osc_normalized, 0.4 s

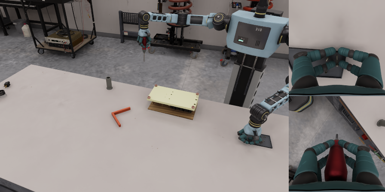R 389 -663 277, 0 0 -100, 91 -42 0, 7, tips 19 -13 128, 19 10 128, -19 11 128, -19 -13 128. L 561 251 0, 3 2 -100, 46 -89 -1, 4, tips 19 10 109, 19 -10 109, -19 -11 110, -19 12 111. Base. Camera 1567 343 929, -62 -52 -59, -65 76 0

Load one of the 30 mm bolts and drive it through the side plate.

[0.000, 0.000, 0.000, 0.000, 0.000, 0.000, 1.00, 0.000, 0.000, 0.000, 0.000, 0.000, 0.000, 0.000, 0.000, 0.000, 0.000, 0.000, 0.000, -0.001, -0.003, -0.037, 0.000, 0.000, 0.000, 0.93, 0.000, 0.000, 0.000, 0.000, 0.000, 0.000, 0.000, 0.000, 0.000, 0.000, -0.006, -0.007, 0.000, 0.000, 0.000]
